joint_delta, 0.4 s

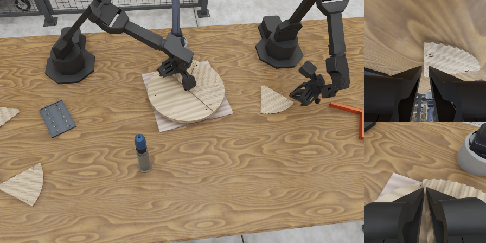R joints 66 41 68 21 104 32, 161 -60 817, -54 -35 -77, -55 83 1, 3. L joints -7 18 112 22 84 27, 341 428 806, -46 -43 -77, 69 -73 0, 10. Camera 1031 -111 1744, -54 8 -84, 11 99 2

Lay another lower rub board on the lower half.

R500503499500496499497
